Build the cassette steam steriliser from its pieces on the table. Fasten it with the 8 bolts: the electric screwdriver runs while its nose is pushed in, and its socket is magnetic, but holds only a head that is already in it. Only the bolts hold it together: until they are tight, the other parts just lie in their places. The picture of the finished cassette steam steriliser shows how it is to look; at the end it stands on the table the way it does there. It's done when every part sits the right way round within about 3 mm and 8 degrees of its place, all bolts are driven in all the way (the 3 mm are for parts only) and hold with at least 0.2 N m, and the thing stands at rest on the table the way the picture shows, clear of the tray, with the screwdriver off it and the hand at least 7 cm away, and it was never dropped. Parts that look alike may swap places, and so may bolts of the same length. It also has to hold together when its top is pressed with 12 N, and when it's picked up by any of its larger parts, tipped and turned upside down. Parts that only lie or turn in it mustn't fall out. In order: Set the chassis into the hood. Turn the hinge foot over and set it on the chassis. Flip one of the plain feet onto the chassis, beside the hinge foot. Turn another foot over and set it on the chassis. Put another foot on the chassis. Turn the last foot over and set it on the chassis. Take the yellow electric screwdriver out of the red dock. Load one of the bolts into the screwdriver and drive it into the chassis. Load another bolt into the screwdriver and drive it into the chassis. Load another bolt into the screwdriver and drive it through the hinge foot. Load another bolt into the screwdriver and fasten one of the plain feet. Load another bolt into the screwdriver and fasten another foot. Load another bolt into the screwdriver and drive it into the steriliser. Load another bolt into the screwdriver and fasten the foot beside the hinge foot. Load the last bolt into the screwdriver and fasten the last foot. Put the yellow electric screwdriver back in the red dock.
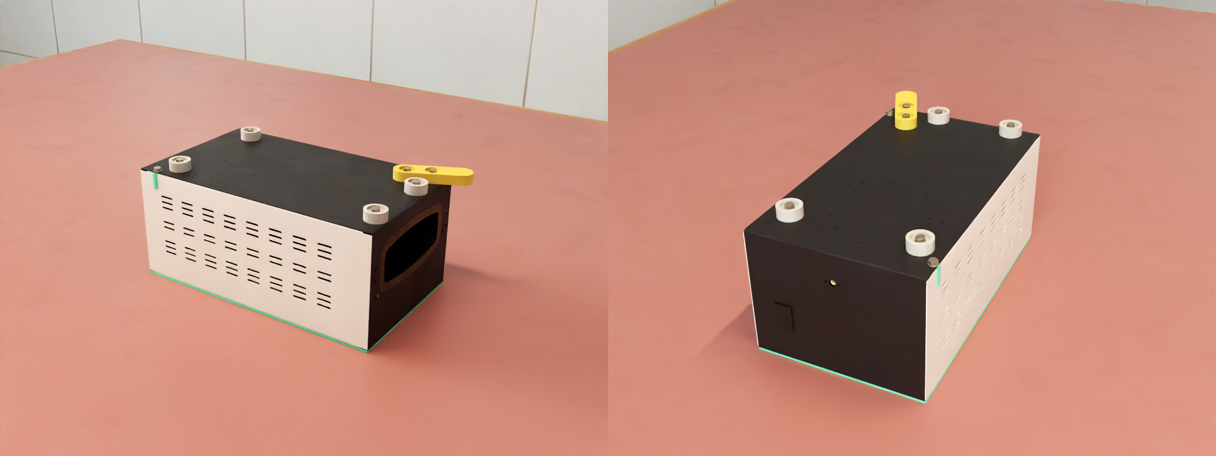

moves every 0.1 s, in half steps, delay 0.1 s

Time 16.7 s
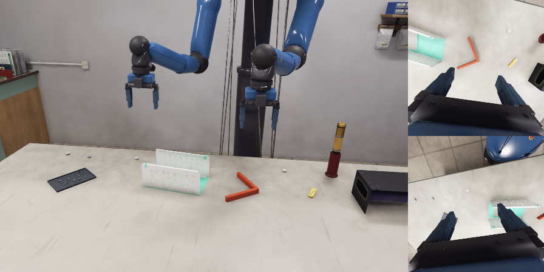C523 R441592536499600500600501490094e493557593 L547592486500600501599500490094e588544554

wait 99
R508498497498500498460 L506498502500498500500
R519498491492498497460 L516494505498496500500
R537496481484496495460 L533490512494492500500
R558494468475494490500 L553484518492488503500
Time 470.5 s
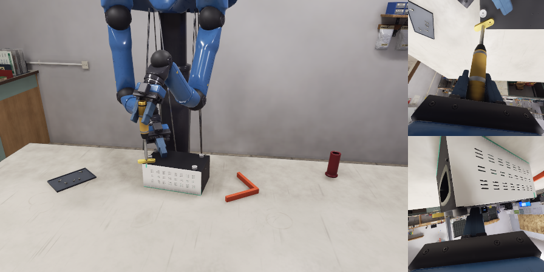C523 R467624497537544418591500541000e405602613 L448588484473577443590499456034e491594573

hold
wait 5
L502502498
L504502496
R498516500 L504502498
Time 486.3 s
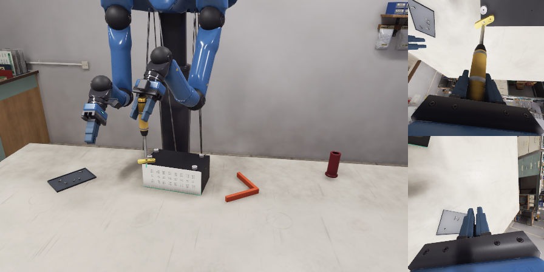C523 R398612493494574433478433429008e401602606 L448585483472577442590500456034e491593572

R424540499529574460500
R432554503534574464500
R438562504540572467500
R444562506544570473500
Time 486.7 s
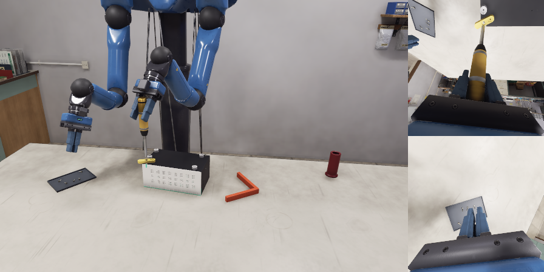C523 R382622493488590458424465445008e398599593 L448585483472577442590500456034e491593572

R452558507549568479500
R458554507553562482500
R464550506547550487500
R472546508537540489500
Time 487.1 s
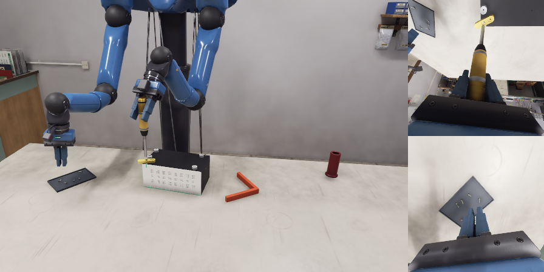C523 R371636494493600500402494482008e392590573 L448585483472577442590500456034e491593572

R484544507526526494500
R494540504512512497500
R500530502504504500500
R502518500
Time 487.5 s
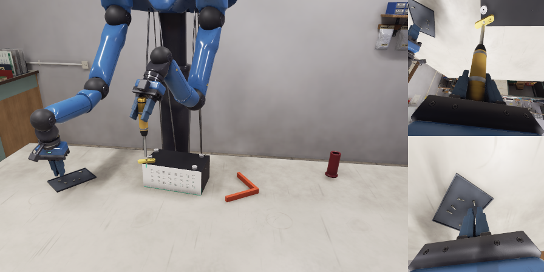C523 R368646495499598518400500498008e387581561 L448585483472577442590500456034e491593572

R502510500
hold
hold
hold
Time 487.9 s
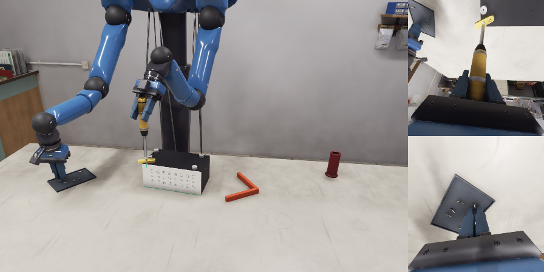C523 R369648495499598518400499498008e387580561 L448585483472577442590500456034e491593572

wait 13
R500502500
R500506498
R500506498
R500506500
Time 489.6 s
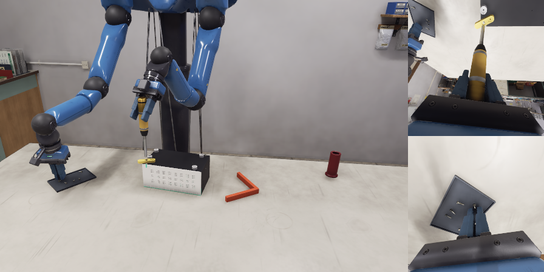C523 R368649494499598518400499498008e387580561 L448585483472577442590500456034e491593572

R500506502
R500504502
R500504500
hold
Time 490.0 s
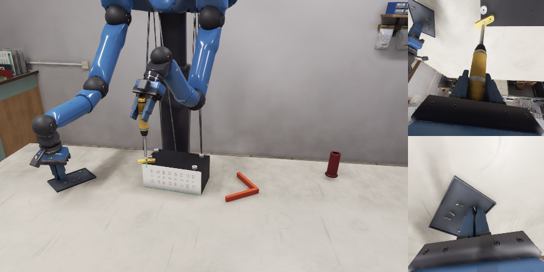C523 R368650494499598518400499498008e387580560 L448585483472577442590500456034e491593572

R500504500
R500506502
R500500500
hold
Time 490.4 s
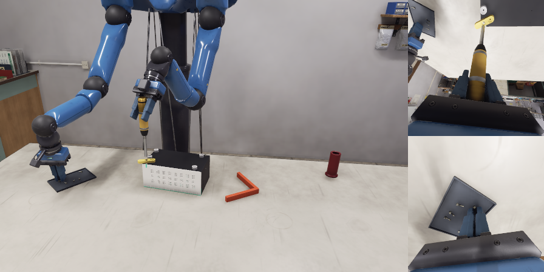C523 R368650494499599517400499498008e387579560 L449585483472577442590500456034e491593572

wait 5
R500500502500500500497
hold
hold
R502500502500500500509
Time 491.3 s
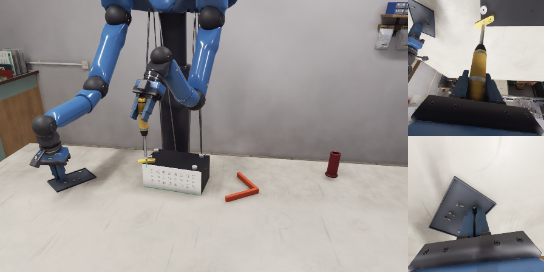C523 R368650494499598517400499498008e387579560 L448585483472577442590500456034e491593572

hold
R500500500500500500495
R500500500500500500497
hold
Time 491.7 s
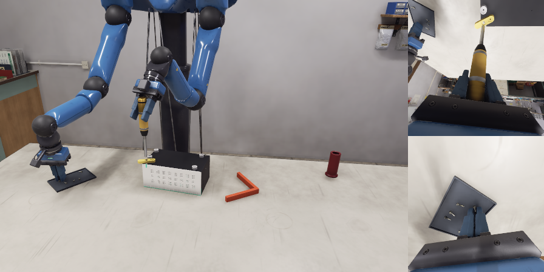C523 R369650494499598517400499498007e387579560 L448585483472577442590500456034e491593572

hold
R500500500500500500504
hold
hold
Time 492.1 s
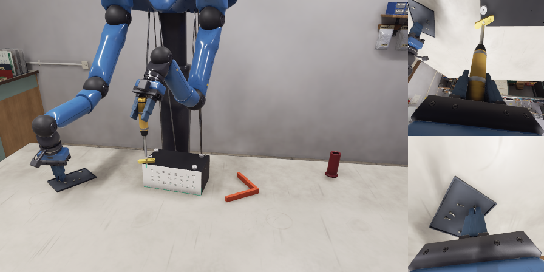C523 R369650494499598517400499498003e387579560 L448585483472577442590500456034e491593572

hold
R500500500500500500497
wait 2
R500500502500500500509
R500500502500500500490
R500500500500500500504
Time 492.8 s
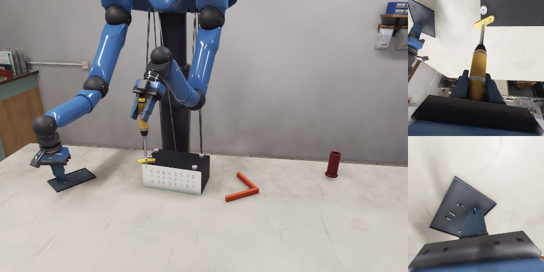C523 R369650494499598517400499498002e387579560 L449585483472577442590500456034e491593572

hold
hold
hold
hold
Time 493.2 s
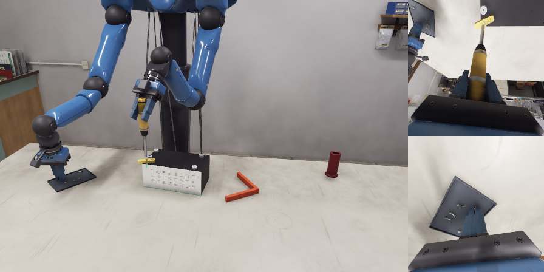C523 R369650494499598517400499498002e387579560 L448585483472577442590500456034e491593572

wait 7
R500492502 L500494502
R502482502 L498490502
R504470502496498498500 L486484505500502500500
R506460502492494495500 L469478512500506500500
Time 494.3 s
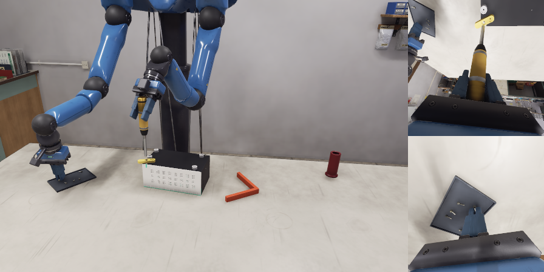C523 R369648494499598517400499498003e387580561 L448584483472577442590500456034e490593571

R514460505481484485500 L445478522500508500500
R529466508466474476500 L424482531500512500500
R543474515454462467500 L410484538500514500500
R555480518445452460500 L405486543500516500500
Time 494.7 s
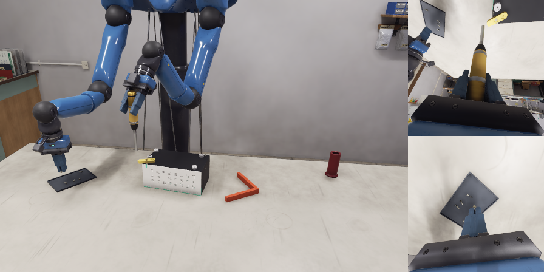C523 R373640495508600502401508486003e388587570 L437581487469577444587500451034e485591570

R562480522441450456500 L403488541500516500500
R566478524439450454500 L402488539500514500500
R568476523437452454500 L408492536502514500500
R566472524433458455500 L418500534502514500500
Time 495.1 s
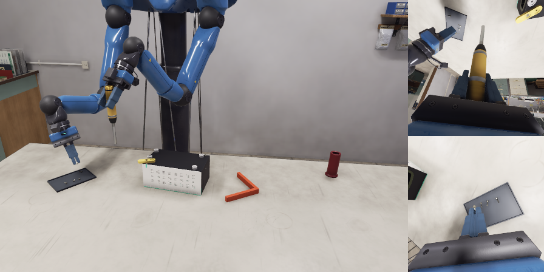C523 R386635500544585471420522444003e389597590 L415578496463577448581499441034e475588571

R564468524433466457500 L436506526500510500500
R560468526437474460500 L457514519500506500500
R546474523450484467500 L479516511500504502500
R531482516464492476500 L494516504
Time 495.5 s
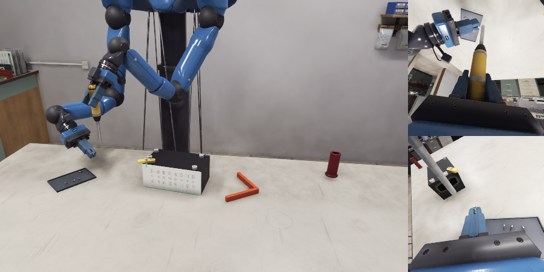C523 R399629505575547454444508417003e392601603 L400580502460578452576499435034e469585573

R519492509481496487500 L502510500
hold
L502500502
R500498500500500498500
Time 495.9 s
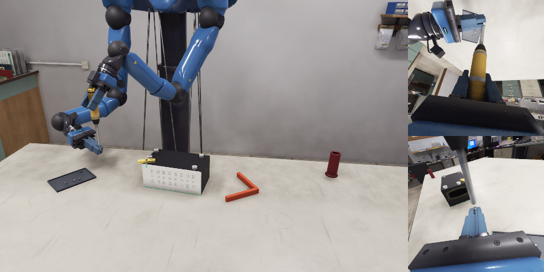C523 R404627507581531450448499415003e394601606 L399582502458577452576500435034e470586574

R500498500
hold
hold
hold
hold
